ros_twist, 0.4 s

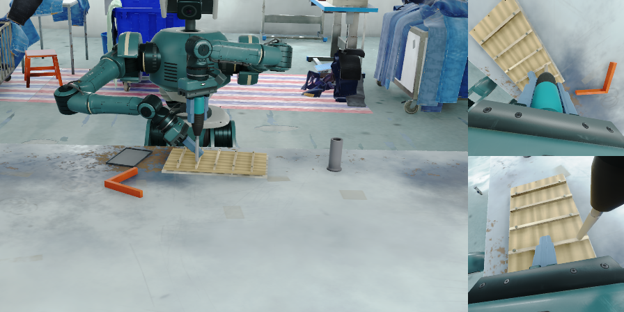R 444 43 40, 7 73 -68, 99 -10 0, 0. L 505 38 174, -1 -1 -100, 63 -78 0, 38. Base. Camera 2244 73 705, -94 4 -35, 3 100 3

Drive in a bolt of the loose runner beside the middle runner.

right_twist: {linear: {x: 0.000, y: 0.000, z: 0.000}, angular: {x: 0.00, y: 0.00, z: 0.00}}
right_gripper: {position: 0.000}
left_twist: {linear: {x: 0.001, y: 0.000, z: -0.022}, angular: {x: 0.00, y: 0.00, z: 0.00}}
left_gripper: {position: 0.028}
cmd_vel: {linear: {x: 0.000, y: 0.000}, angular: {z: 0.000}}
